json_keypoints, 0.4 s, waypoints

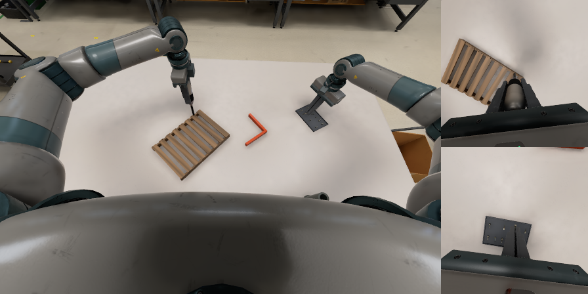R 626 -433 49, 0 4 -100, 85 52 2, 2. L 604 151 161, 1 0 -100, 100 -3 1, 36. Base. Camera 116 0 708, 42 1 -91, 2 -100 0
{"right": {"points": [625.5, -438.1, 168.7, 616.2, -438.8, 48.5, 635.2, -427.3, 49.0]}, "left": {"points": [603.4, 150.8, 281.1, 632.6, 150.0, 161.3, 576.2, 151.9, 160.8]}, "base": [0.0, 0.0, 0.000]}

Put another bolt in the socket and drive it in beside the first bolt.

{"right": {"points": [621.1, -307.5, 166.1, 611.3, -261.7, 55.0, 634.1, -254.0, 58.8]}, "left": {"points": [604.1, 151.0, 277.2, 614.6, 150.8, 157.3, 594.3, 151.4, 157.2]}}
